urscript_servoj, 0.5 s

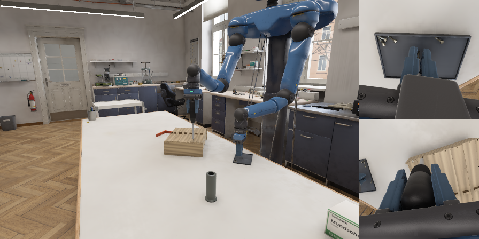R joints -8 29 87 5 -105 161, 622 -115 276, 16 11 -98, 49 -87 -2, 37. L joints -19 7 75 0 -83 -52, 451 87 34, -1 0 -100, -95 -32 1, 8. Torso joints 786. Base. Camera 1428 722 501, -63 -74 -23, -76 65 -2
servoj([-0.1476, 0.5049, 1.5159, 0.0890, -1.8357, 2.8063]) # right
rq_move(155) # right
servoj([-0.3335, 0.1281, 1.3147, 0.0029, -1.4453, -0.9143]) # left
rq_move(233) # left
set_torso([0.786])
set_base([0.000, 0.000, 0.0000])

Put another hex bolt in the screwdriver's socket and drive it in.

servoj([-0.1475, 0.5083, 1.5035, 0.0889, -1.8264, 2.8054]) # right
rq_move(179) # right
servoj([-0.3337, 0.1271, 1.3160, 0.0026, -1.4453, -0.9140]) # left
rq_move(231) # left
